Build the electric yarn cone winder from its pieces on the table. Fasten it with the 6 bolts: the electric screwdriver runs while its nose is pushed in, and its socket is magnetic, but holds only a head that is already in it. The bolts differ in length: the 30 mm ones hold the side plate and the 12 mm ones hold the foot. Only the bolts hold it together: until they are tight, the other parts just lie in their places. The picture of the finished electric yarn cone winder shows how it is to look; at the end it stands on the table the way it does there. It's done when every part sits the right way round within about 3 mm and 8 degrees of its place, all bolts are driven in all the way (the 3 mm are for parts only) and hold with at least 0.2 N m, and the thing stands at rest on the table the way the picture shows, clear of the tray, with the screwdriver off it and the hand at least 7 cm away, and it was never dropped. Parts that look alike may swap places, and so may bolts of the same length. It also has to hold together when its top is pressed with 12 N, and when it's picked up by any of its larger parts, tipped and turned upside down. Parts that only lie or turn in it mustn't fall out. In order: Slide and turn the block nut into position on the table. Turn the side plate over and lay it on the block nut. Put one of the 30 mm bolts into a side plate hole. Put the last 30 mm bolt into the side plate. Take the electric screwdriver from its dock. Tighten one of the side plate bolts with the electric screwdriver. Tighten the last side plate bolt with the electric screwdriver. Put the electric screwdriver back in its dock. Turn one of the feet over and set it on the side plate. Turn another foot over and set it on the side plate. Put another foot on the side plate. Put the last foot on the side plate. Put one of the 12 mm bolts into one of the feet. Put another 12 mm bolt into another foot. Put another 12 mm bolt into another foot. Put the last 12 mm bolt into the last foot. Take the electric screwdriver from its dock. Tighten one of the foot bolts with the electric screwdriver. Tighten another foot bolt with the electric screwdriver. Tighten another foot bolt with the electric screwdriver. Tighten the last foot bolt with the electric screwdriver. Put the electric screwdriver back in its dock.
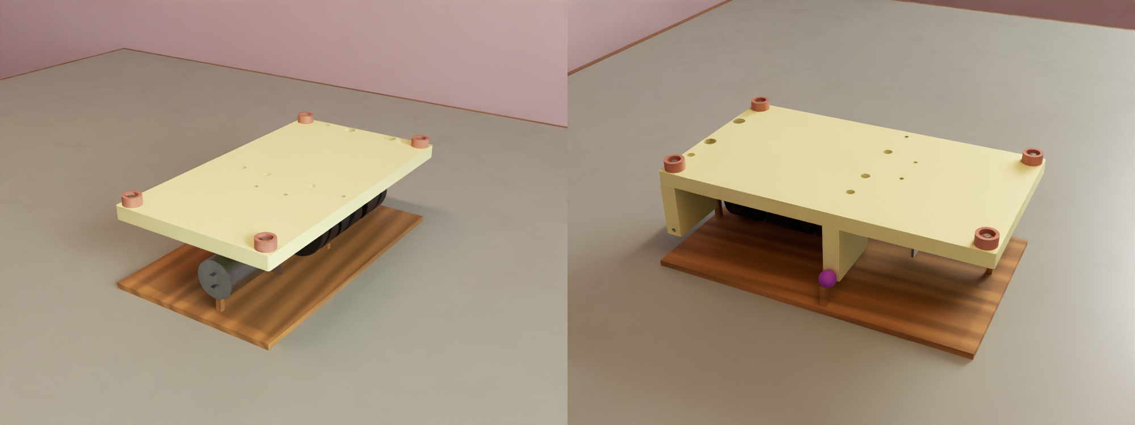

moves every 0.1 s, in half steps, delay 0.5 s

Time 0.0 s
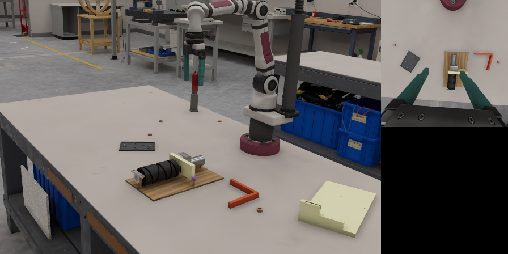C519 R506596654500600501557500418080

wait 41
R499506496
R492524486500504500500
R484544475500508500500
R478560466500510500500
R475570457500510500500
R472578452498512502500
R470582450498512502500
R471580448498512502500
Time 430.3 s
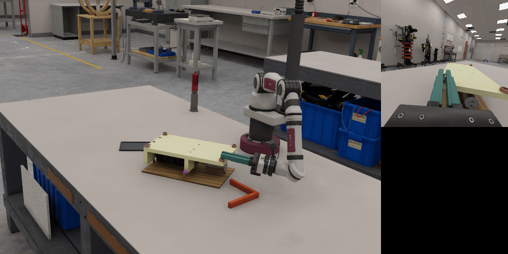C519 R532647607404489525525497597006

R500504500
hold
hold
hold
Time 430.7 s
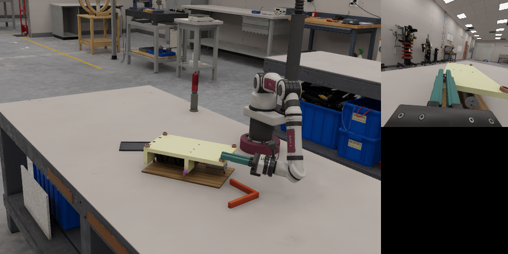C519 R532648607404489525525498597006

hold
hold
hold
R500502500
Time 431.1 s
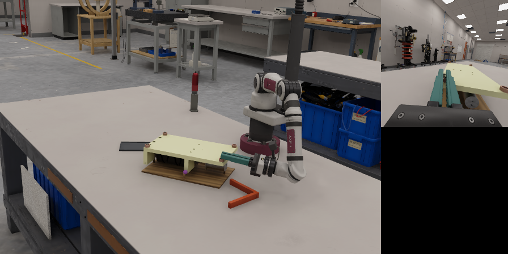C519 R532648607404488525525498597006

R500498500500500500500
R500498498
R502498498502500500500
hold
hold
R500500500502500500500
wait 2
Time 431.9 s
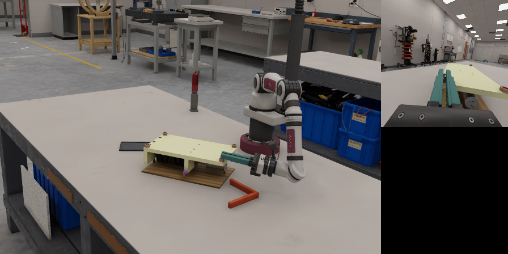C519 R532647607404488525525497597006

hold
hold
hold
R500502500
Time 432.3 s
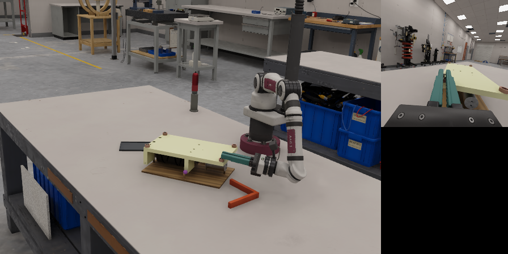C519 R532647607404488525525496597006

hold
R500504500
hold
R500504500
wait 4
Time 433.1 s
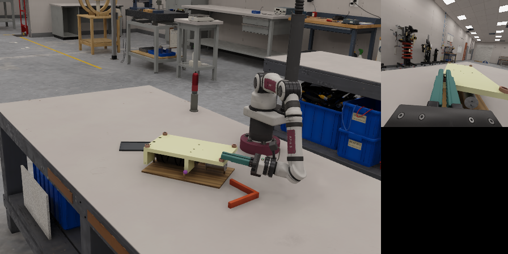C519 R532648607404488525525496597006

hold
hold
hold
R500500500498500500500
hold
R498500502496500499500
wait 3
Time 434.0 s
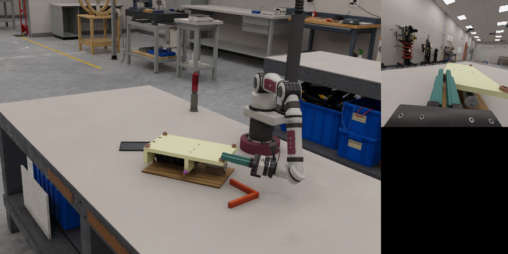C519 R532648607404488525525496597006

hold
hold
hold
R502502498
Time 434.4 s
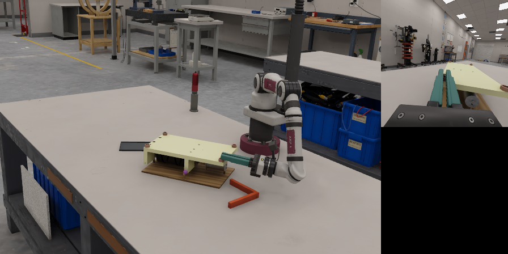C519 R532648607404489525525498597006

hold
R500500500
hold
hold
R500500500502500500500
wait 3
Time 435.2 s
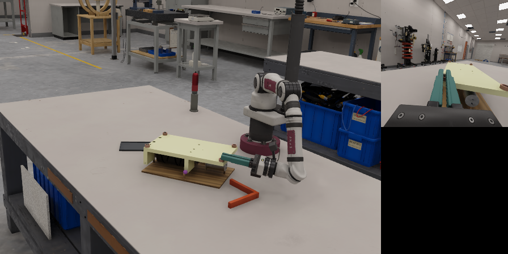C519 R532648607404489525525498597006

R500500500502500498500
R500500500503500496500
R500500500503500496500
hold
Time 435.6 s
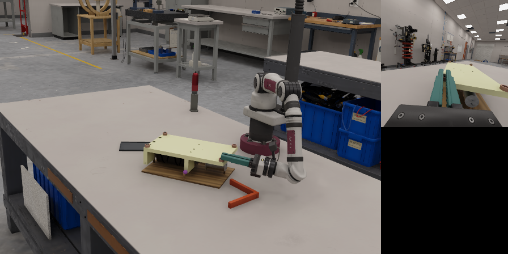C519 R532648607404488525525497597006

hold
hold
hold
R500500500500500500514
hold
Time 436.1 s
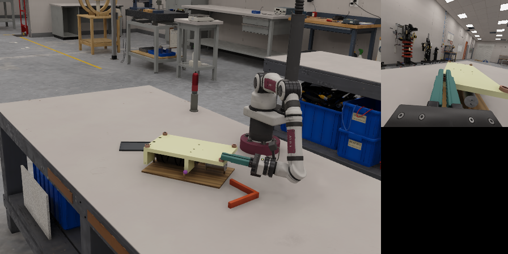C519 R532648607404490524525495597006

hold
R500500500500500500497
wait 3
R500498500500500500511
hold
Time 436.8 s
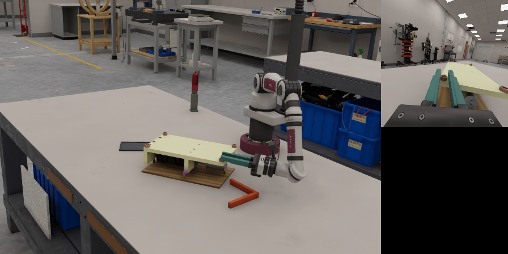C519 R532648607404490524525495597020

R500500500
hold
hold
hold
